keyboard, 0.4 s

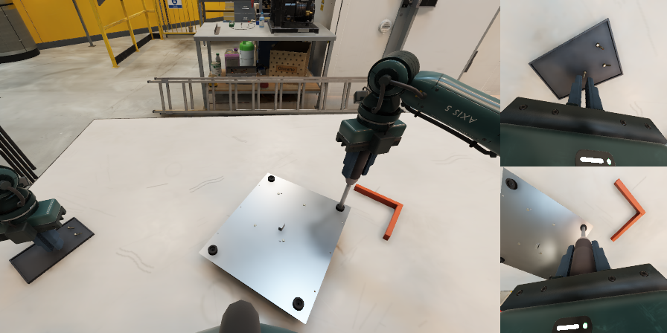R 232 338 383, 0 100 0, 98 0 22, 30. L -461 491 293, 0 100 0, 95 0 31, 9. Base. Camera 521, 0 65 76, 100 0 0

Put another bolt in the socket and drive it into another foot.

R> x29 L> f14
